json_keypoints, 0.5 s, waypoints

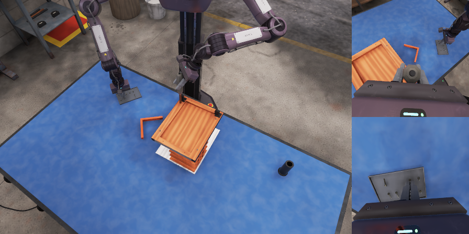R 359 -343 18, 0 0 -100, 53 -85 -1, 2. L 456 41 322, 29 -51 -81, -87 -50 0, 29. Base. Camera 1208 247 1186, -54 -16 -83, -23 97 -4
{"right": {"points": [359.1, -343.6, 137.6, 352.9, -333.9, 17.7, 364.6, -352.4, 17.6]}, "left": {"points": [420.7, 101.8, 419.0, 434.6, 28.5, 321.9, 476.8, 53.0, 321.7]}, "base": [0.0, 0.0, 0.000]}

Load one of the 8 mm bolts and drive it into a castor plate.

{"right": {"points": [360.0, -343.5, 158.0, 353.2, -332.7, 38.0, 366.2, -353.4, 37.9]}, "left": {"points": [419.9, 102.6, 414.4, 446.3, 36.4, 317.3, 463.7, 46.4, 317.3]}, "base": [0.0, -0.1, 0.000]}
